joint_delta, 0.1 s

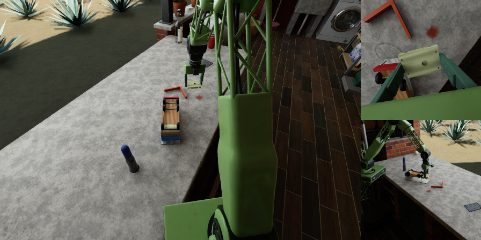R joints 1 35 108 0 35 -1, 821 -9 157, 4 0 -100, 1 -100 0, 83. Torso joints 580. Base. Head -8 48. Camera 18 184 739, 66 -9 -74, -14 -99 0

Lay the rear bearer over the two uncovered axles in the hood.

R477489523501489362491 B500500500 E500500
